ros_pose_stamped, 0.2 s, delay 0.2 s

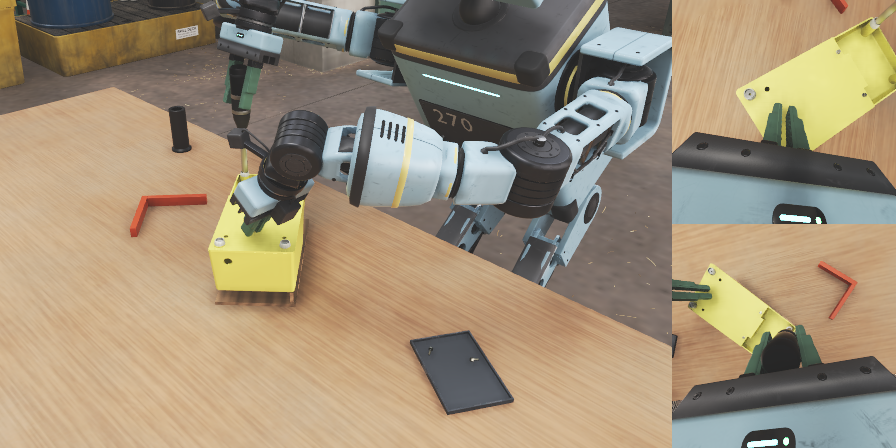R 508 -235 262, 36 1 -93, 3 -100 0, 32. L 630 -52 134, 0 -56 -83, -100 0 0, 8. Base. Camera 1160 668 656, -61 -61 -51, -71 70 0
right_pose: {position: {x: 0.5077, y: -0.2353, z: 0.2624}, orientation: {x: -0.983, y: -0.017, z: -0.182, w: 0.001}}
right_gripper: {position: 0.0324}
left_pose: {position: {x: 0.6298, y: -0.0519, z: 0.1339}, orientation: {x: 0.676, y: -0.676, z: 0.208, w: 0.208}}
left_gripper: {position: 0.0078}
base: {forward: 0.0000, left: 0.0000, turn_left: 0.000}

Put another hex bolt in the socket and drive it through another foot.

right_pose: {position: {x: 0.5074, y: -0.2349, z: 0.2623}, orientation: {x: -0.984, y: -0.016, z: -0.179, w: 0.004}}
right_gripper: {position: 0.0002}
left_pose: {position: {x: 0.6298, y: -0.0517, z: 0.1338}, orientation: {x: 0.676, y: -0.676, z: 0.207, w: 0.209}}
left_gripper: {position: 0.0089}
base: {forward: 0.0000, left: 0.0001, turn_left: 0.000}
